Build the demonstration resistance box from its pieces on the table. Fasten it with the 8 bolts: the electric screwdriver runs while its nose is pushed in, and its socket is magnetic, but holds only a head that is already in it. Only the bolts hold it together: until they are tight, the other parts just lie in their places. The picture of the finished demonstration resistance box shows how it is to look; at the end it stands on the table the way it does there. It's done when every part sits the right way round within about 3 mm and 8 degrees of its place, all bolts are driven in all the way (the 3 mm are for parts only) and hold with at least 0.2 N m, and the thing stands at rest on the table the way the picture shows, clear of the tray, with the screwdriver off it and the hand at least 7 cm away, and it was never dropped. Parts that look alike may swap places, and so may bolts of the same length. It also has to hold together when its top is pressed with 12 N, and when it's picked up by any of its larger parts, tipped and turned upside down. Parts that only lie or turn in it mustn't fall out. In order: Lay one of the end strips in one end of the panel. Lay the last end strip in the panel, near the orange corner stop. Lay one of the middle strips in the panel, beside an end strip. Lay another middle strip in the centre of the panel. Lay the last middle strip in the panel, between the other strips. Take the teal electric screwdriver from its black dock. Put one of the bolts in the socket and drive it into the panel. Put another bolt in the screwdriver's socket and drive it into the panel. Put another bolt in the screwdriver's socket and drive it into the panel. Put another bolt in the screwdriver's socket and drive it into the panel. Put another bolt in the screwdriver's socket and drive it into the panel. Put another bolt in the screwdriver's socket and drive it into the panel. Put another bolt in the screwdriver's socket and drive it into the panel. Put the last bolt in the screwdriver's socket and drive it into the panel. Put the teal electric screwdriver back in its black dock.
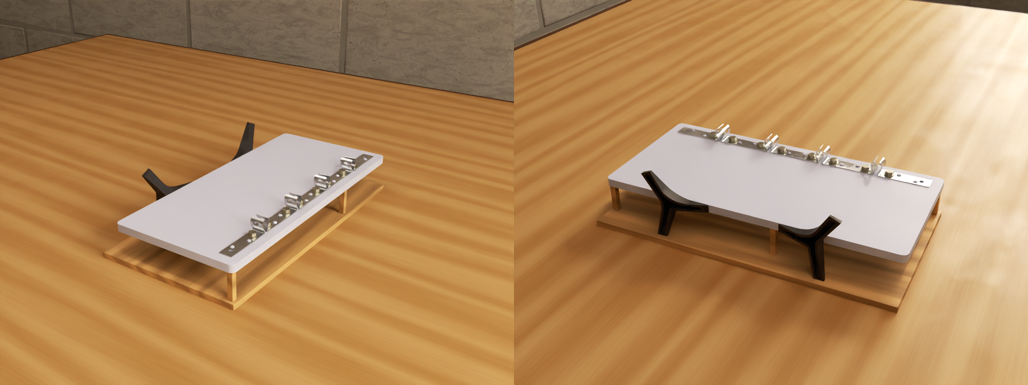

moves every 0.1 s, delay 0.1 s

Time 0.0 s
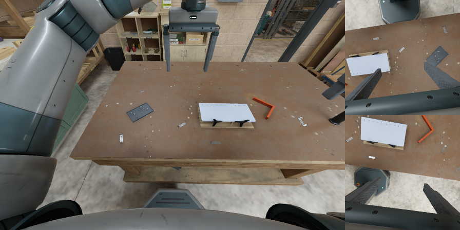C551 R619553307500600500600500499128e653498229 L513560352500600500400500501128e435521335

R499499499 L499499499
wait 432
R500500498500501500500
R501502498501502501500
R502504497501504501500
R503507497501505502500
R504508497501507502500e504508496
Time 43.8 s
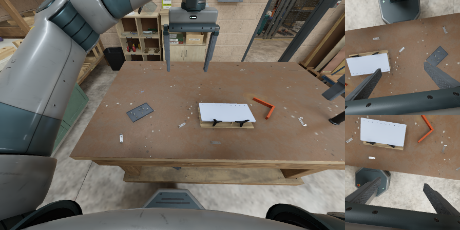C551 R620554306499600500600501496128e654501228 L513560352500600500400500501128e436521335

R504511497501508503500
R504513497501509503500
R504516496501510504500e508517494
R504518497501511505500
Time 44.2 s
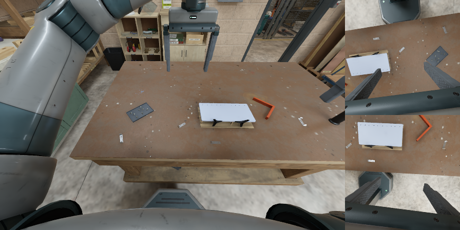C551 R622558306495600502599505487128e657506226 L513560352500600500400500501128e436521335

R503520497500512506500
R502522498500513506500
R501524498500514506500
R498527500500514507500
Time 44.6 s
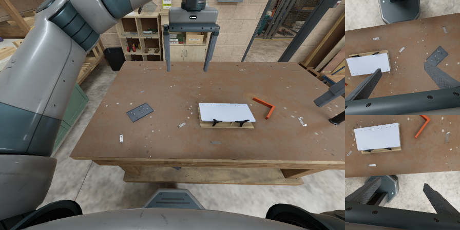C551 R623566305488599503595512472128e660514223 L513560352500600500400500501128e435522335

R495529501500514508500e510531499
R492530502499514508500e511534502
R489531504498514508500e510536505
R485532505498513508500e510537509
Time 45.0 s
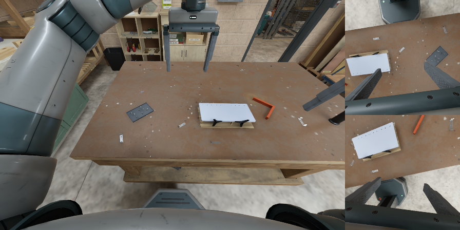C551 R622576306480598506587521456128e663525223 L513560352500600500400500501128e435522335

R481533507497513509500e509538512
R477531509497513509500e508538515
R473532510496512509500e507539519
R469530512496511508500e506538522
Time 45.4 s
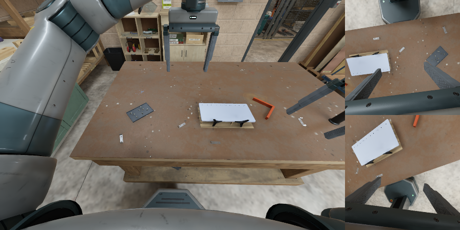C551 R615587309470595506576528442128e666537227 L513560352500600500400500501128e435522335

R465529513496510507500
R462527513495510507500
R459526512495509507500
R456523512495509506500e499528534
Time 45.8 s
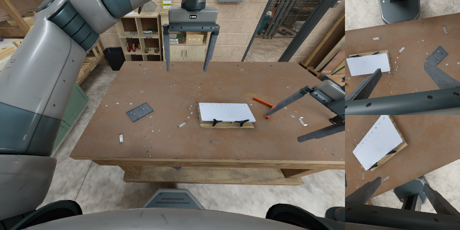C551 R603598313462592504566530431128e667549236 L513559352500600500400500501128e435521335

R454521512495508505500e497523537
R453518511494507504500e495517540 Le501501500
R452517510494506503500e494513542
R451514508494506502500e492509545
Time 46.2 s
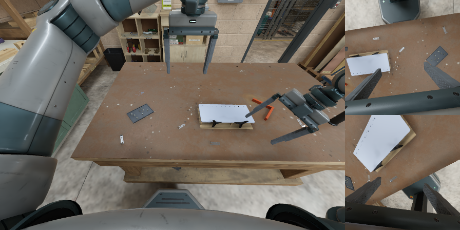C551 R589608317457590502558529424128e666558248 L513562352500600500400500501128e435523335

R447510508493506501500e489501551
R448512505493506499500e487498552
R454510503494505498500e487493548
R461510500495505497500e487490542
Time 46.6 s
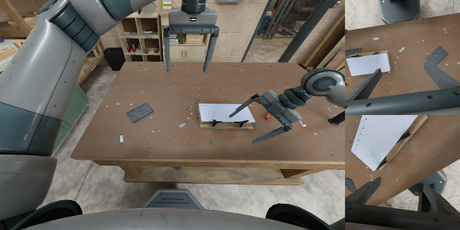C551 R572612320457590497552523418128e662558265 L513561352500600500400500501128e435523335

R466508499495505496500e485486540
R470506497496505494500e484481539
R474507496496505493500e483478537 Le500500501
R478508495497505493500e483476534
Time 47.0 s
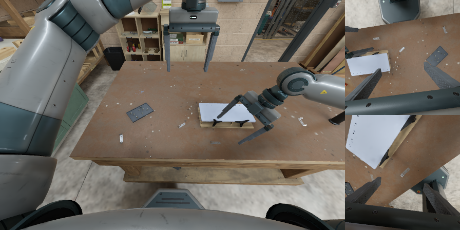C551 R560617319463593494548514413128e657553278 L513562352500600500400500501128e435523335

R483507496497505492500e483475530 Le503506498
R487504496498505492500e482471527
R492506495498506491500e482471524
R496504496499506491500e482469521
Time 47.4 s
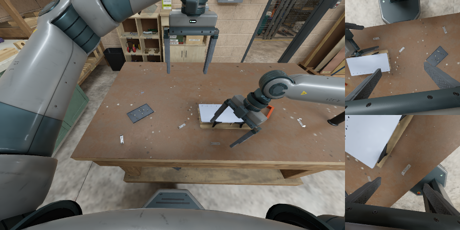C551 R555617318472596493543506410128e651541288 L513560352500600500400500501128e436522335

R499503496499507491500e483468519
R501503496500507491500e483469516
R504503497500507491500e483470513
R506502498501506491500e484471511
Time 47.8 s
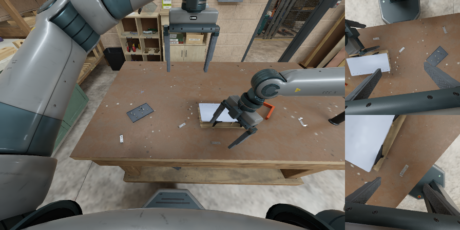C551 R555619317481598495537502407128e645530293 L513560352500600500400500501128e436522335

R508500498501506491500e484471509
R509499497501506492500e486473507
R510500498501506493500e487475505
R509499499501506494500e488477504
